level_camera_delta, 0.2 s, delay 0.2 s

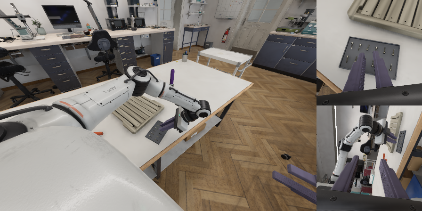R 364 347 91, -78 0 62, 0 100 0, 46. L 25 511 374, -65 74 17, 21 -4 98, 18. Base. Head 38 42. Camera 1327, 0 67 74, 100 0 0

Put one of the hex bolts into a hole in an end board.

R500501500 L506509502502526516500 B500500500 E501500
